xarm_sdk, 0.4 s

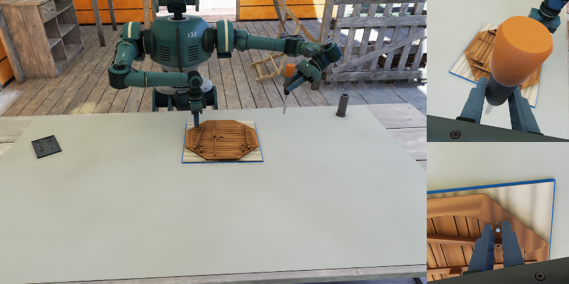R 325 67 47, 0 0 -100, -100 -9 0, 12. L 406 442 247, 13 -79 -60, -99 -17 1, 29. Base. Camera 1610 95 793, -83 3 -55, 5 100 -1
right.set_servo_cartesian([324.7, 66.6, 47.0, 180.0, -0.1, -84.7])
right.set_gripper_position(89)
left.set_servo_cartesian([405.8, 442.3, 246.5, 179.1, -53.4, -79.7])
left.set_gripper_position(225)
base.move(0.0, 0.0, 0.0)

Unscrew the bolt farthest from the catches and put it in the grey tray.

right.set_servo_cartesian([324.0, 66.8, 46.6, 180.3, 0.0, -134.5])
left.set_servo_cartesian([405.6, 442.4, 247.3, 179.1, -53.5, -79.7])
left.set_gripper_position(1)
